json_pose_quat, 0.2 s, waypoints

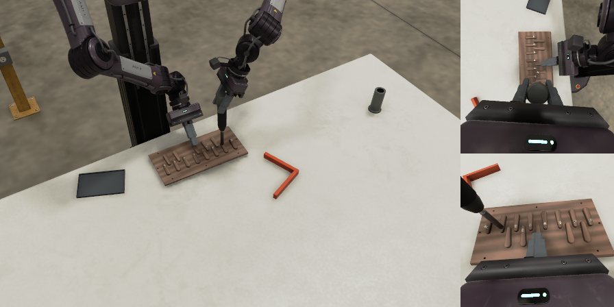R 359 9 36, 71 -3 -70, -4 -100 0, 0. L 402 85 200, -7 -43 -90, -99 16 0, 34. Base. Camera 1350 -427 1148, -59 34 -74, 50 86 0
{"right": {"position": [0.359, 0.009, 0.036], "rotation": [0.008, 0.922, -0.018, 0.388], "gripper": 0.000}, "left": {"position": [0.402, 0.085, 0.200], "rotation": [0.172, 0.631, -0.742, 0.146], "gripper": 0.034}, "base": [0.000, 0.000, 0.000]}

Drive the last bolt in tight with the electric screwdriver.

{"right": {"position": [0.359, 0.008, 0.032], "rotation": [0.008, 0.923, -0.017, 0.383]}, "left": {"position": [0.402, 0.085, 0.198], "rotation": [0.173, 0.630, -0.742, 0.148], "gripper": 0.000}}
